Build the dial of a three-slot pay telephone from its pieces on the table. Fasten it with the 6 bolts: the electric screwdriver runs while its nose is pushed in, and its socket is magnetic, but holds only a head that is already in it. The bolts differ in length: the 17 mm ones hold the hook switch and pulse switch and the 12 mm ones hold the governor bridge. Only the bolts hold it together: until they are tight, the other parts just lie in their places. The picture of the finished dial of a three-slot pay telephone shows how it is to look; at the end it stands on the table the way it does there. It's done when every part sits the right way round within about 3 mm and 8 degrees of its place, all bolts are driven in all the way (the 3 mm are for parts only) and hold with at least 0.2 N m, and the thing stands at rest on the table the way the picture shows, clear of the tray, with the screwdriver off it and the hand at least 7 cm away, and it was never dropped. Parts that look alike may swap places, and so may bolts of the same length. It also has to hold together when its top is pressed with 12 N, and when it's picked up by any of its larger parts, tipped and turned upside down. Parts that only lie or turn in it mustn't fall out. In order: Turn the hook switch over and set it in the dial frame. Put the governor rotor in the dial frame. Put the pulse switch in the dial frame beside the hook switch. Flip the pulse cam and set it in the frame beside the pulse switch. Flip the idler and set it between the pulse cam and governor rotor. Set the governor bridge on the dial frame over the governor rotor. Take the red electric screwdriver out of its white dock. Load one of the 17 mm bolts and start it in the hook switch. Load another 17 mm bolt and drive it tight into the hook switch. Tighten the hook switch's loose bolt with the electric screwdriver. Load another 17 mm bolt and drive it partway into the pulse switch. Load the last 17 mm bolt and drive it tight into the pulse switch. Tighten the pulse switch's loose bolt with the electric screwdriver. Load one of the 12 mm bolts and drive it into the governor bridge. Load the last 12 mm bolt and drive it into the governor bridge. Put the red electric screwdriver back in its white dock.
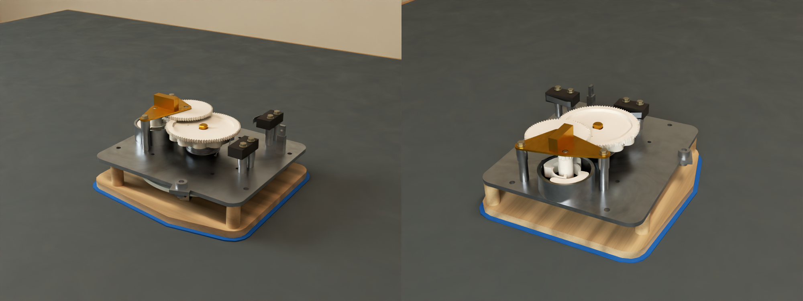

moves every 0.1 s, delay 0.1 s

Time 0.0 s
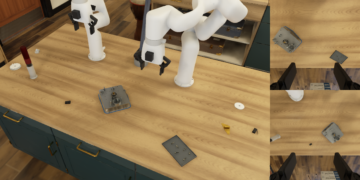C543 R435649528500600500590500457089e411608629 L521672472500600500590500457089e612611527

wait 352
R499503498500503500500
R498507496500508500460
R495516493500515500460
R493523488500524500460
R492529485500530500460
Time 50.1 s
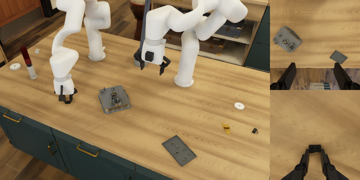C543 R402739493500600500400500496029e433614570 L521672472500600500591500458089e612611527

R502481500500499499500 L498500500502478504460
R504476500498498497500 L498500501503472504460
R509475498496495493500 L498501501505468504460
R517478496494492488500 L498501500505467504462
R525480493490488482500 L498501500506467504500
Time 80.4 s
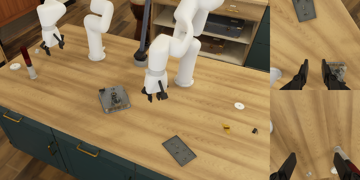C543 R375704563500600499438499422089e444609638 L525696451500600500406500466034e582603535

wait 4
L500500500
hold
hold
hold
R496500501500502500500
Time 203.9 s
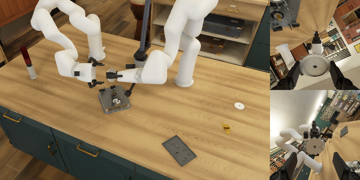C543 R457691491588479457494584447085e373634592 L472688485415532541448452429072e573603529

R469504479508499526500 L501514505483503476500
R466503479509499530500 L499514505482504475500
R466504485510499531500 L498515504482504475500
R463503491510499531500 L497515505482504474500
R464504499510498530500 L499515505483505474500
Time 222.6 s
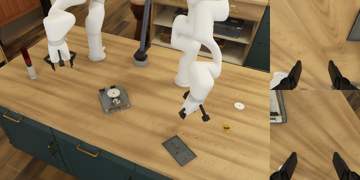C543 R401696511500600500406500467085e450605601 L574725452492596525418508443067e579604525

L593506530510492506500e518504486
L589505541509490508500
L572503546508491509500e522504493
L561502549506491509500
L548501548504493509500e520503499
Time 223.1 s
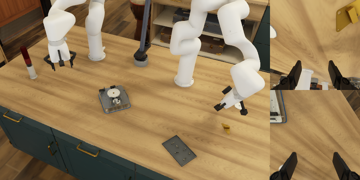C543 R401696511500600500406500467085e450605601 L620727472474589538427508432067e588606518

L537501544503493509500
L527501537502494507500
L519500530501495505500e513502503
L511499517501498503500
L505500508501499502500
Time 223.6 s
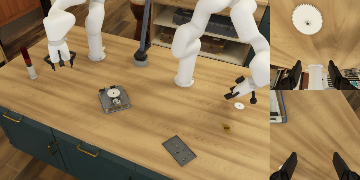C543 R401696511500600500406500467085e450605601 L636727492457583537435500424067e597607519

hold
L500500500
hold
hold
hold
hold
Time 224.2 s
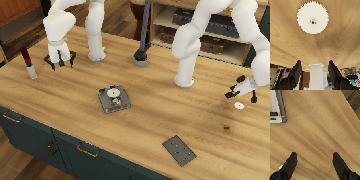C543 R401696511500600500406500467085e450605601 L637727493456582538435500424067e598607519

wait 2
L500502500
L500505500
L500510500
L500514500
L500516500
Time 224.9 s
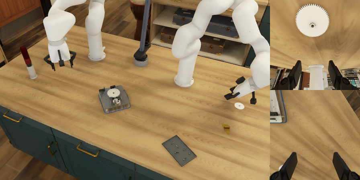C543 R401696511500600500406500467085e450605601 L637731493456582538435500424067e599608517

L500516500
L500513500
L500508500
hold
hold
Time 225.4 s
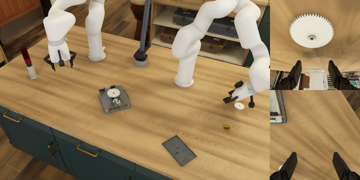C543 R401696511500600500406500467085e450605601 L637737493456582538435500424067e602610513

L500500500
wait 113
L502500498498499497500
L506500496496498493500
L513498491492495487500
L519497485488492480500
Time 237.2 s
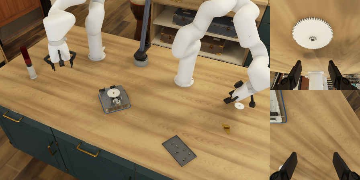C543 R401696511500600500406500467085e450605601 L638737492460585535436501423067e601609515

L524497481484491476500
L524498481483491476500
L519501485486492480500
L513507489489494486500
L507513494493497492500
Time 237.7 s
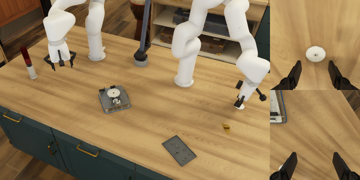C543 R401696511500600500406500467085e450605601 L650736483493600506450502413067e593605526

L503514498497499496500
L500512500
L500507500
L500503500
hold
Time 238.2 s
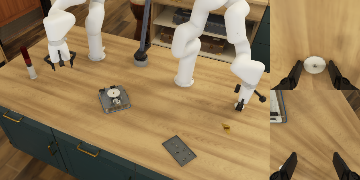C543 R401696511500600500406500467085e450605601 L651742482500600500452500412067e595606523

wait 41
L500502501
hold
hold
L500502502500500500490
L500502502500500500490
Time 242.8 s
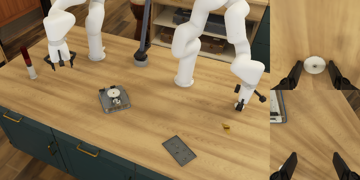C543 R401696511500600500406500467085e450605601 L651742482500600500452500412067e595606523

L500501501500500500490
L499502501500500500474
hold
hold
hold
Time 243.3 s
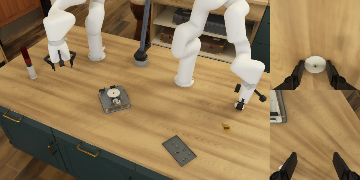C543 R401696511500600500406500467085e450605601 L652741482500600500453500412055e595605523

hold
hold
hold
L499504501
R501499500 L499501501
R503499499 L499496502
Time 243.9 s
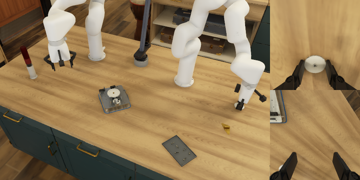C543 R401696511500600500406500467085e450605601 L652741482500600500453500412054e595605523

R505498498 L498487501
R508497498 L498477497
R511496497 L491476494501501502500
R514495496500500500480 L481478490502502505500
R517494496500500499500 L468484487504503508500
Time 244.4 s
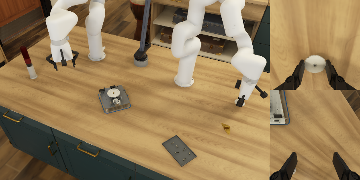C543 R405694510500600500406500467085e452606602 L648732480499600500452500412054e590603531

R520494496500499498500 L458487485505504510500
R521496496500499496500 L451489486505505512500
R521497496500499495500 L448489489505505513500
R522497497501498493500 L447488492505505513500
R522497497501498491500e495499499 L448487496505505513500
